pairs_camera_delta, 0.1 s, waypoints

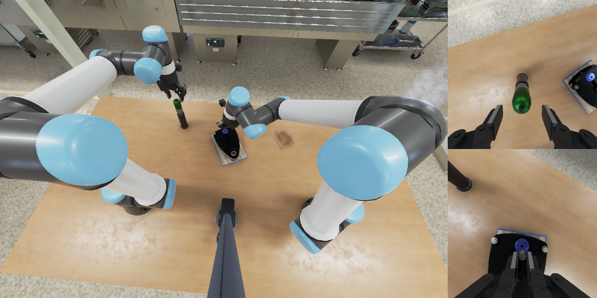R 16 -123 897, -14 24 96, 88 -42 24, 13. L -235 -253 831, 0 47 88, 94 30 -16, 60. Camera 846, 0 -48 -88

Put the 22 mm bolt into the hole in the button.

R: position x=-2 y=+7 z=+15 rotation rx=+0.3 ry=-0.3 rz=+0.2 grip=-7 | L: position x=+0 y=-1 z=+0 rotation rx=-0.2 ry=+0.2 rz=-0.1
